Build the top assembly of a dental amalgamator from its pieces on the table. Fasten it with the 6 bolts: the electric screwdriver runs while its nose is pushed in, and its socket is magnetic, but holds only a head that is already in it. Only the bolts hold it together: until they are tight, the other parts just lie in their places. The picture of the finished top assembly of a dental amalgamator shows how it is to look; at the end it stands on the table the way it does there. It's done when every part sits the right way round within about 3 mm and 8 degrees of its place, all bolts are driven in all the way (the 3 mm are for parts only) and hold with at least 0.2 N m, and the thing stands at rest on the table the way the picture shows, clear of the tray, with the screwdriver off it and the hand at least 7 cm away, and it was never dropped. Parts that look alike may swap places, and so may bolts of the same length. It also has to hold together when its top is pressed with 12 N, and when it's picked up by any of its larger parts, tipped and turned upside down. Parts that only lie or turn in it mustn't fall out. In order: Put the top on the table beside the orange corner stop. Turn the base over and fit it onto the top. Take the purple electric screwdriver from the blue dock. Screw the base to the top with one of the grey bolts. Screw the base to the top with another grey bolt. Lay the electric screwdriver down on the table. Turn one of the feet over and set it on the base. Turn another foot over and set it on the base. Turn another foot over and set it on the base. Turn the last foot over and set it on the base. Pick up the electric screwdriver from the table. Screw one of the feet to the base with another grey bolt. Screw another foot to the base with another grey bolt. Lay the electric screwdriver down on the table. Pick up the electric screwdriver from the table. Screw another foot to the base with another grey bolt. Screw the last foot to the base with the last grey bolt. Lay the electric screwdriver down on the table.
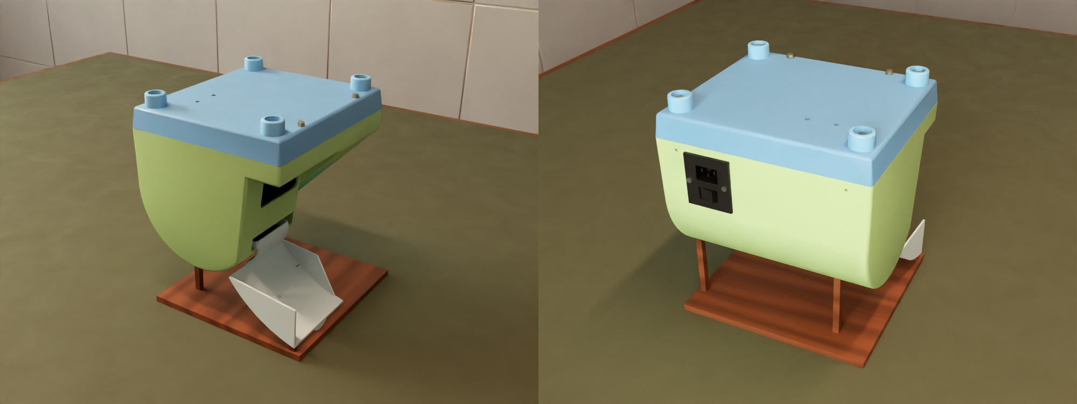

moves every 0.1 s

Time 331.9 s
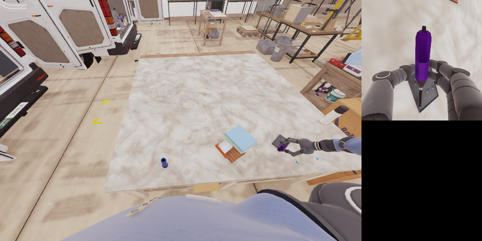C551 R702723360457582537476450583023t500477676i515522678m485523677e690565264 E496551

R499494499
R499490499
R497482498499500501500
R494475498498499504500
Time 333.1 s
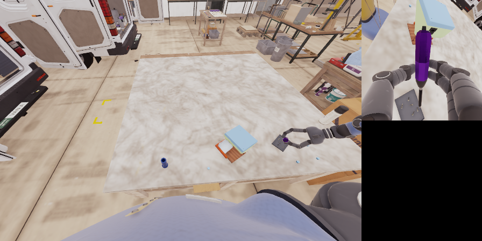C551 R680685358432570520483458589023t500477676i515522678m485523677e692555255 E496551

R462459494493496512500
R461462494493496512500
R460464495493495511500
R459465496492495510500
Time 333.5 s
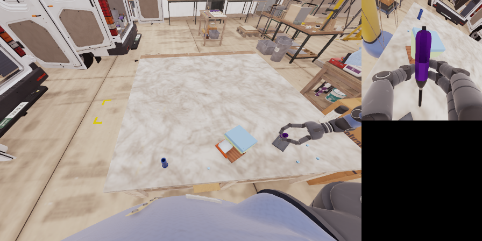C551 R663669355421561510484465592023t500477676i515522678m485523677e692554254 E496551

R456465495492495511500
R454467494493495511500
R454468492492495510500
R454469492492495510500
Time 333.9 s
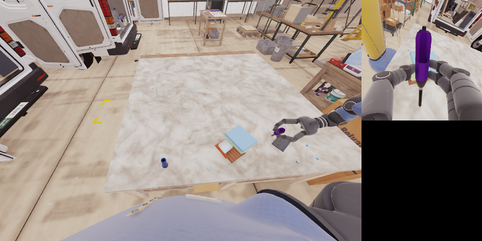C551 R645656353413550499483473595023t500477676i515522678m485523677e692554255 E496551

R453471492492495510500
R451473493491495510500
R450475493490494511500
R450478492490494511500
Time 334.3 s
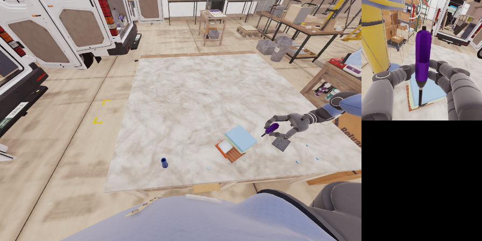C551 R625645350408536486479483596023t500477676i515522678m485523677e692555259 E496551

R449482493489493511500
R450487493488492511500e494513534
R455495494488493511500
R456499493487492511500
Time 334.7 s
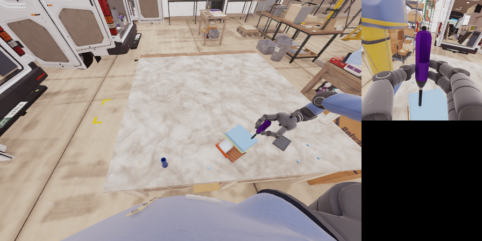C551 R609640348406521475473493596023t500477676i515522678m485523677e691558267 E496551

R458506494487492510500
R472516497491495506500
R488517497496498503500
R494513496
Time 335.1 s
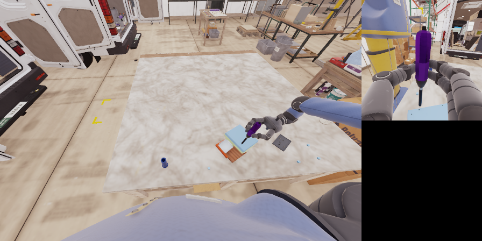C551 R599646346406509466466501594023t500477676i515522678m485523677e687563280 E496551

R497509496500500500500
R498505497
hold
hold
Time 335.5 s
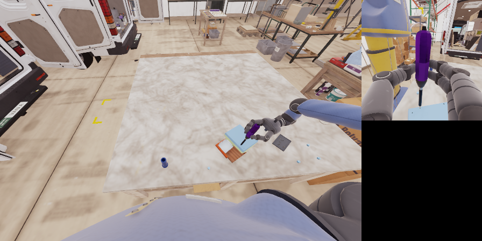C551 R599649346406509466466501594023t500477676i515522678m485523677e687564282 E496551

hold
hold
hold
hold
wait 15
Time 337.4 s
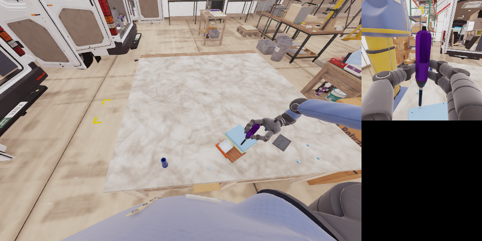C551 R599649346406509466466501594023t500477676i515522678m485523677e687564282 E496551

hold
hold
hold
hold
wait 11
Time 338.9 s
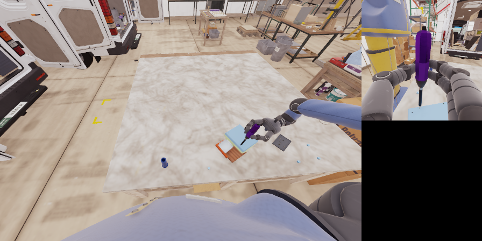C551 R599649346406509466466501594023t500477676i515522678m485523677e687564282 E496551

hold
hold
hold
hold
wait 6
